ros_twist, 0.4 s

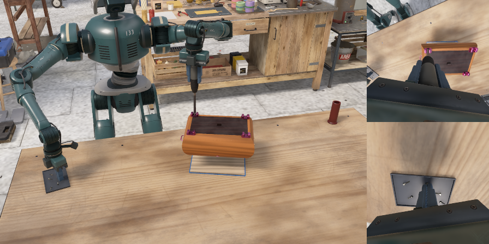R 537 -298 15, 0 0 -100, 86 51 0, 2. L 456 293 360, 0 0 -100, 54 84 0, 32. Base. Camera 1783 12 994, -84 15 -53, 19 98 -3

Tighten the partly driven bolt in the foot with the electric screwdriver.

right_twist: {linear: {x: 0.000, y: 0.000, z: 0.000}, angular: {x: 0.00, y: 0.00, z: 0.00}}
right_gripper: {position: 0.000}
left_twist: {linear: {x: 0.000, y: 0.003, z: -0.024}, angular: {x: 0.00, y: 0.00, z: 0.00}}
left_gripper: {position: 0.000}
cmd_vel: {linear: {x: 0.000, y: 0.000}, angular: {z: 0.000}}
